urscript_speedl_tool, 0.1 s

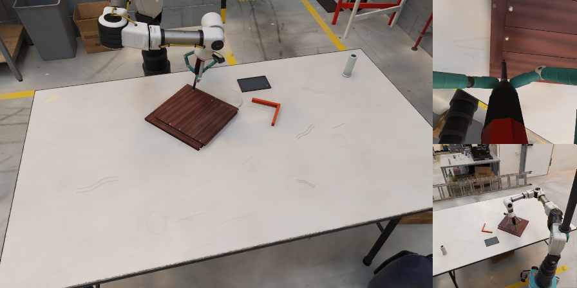R -82 914 1184, -26 95 16, -84 -14 -52, 18, tips 0 -15 167, 13 7 166, -14 7 166. Base. Camera 1783, 1 76 66, 100 -1 0

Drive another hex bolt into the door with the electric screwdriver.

speedl(in_tool([0.005, -0.004, -0.001, 0.00, 0.00, 0.00]), a=5)
rq_move(251)
set_thumb([0.000, 0.000, 0.000])
set_index([0.000, 0.000, 0.000])
set_middle([0.000, 0.000, 0.000])
set_base([0.000, 0.000, 0.00])
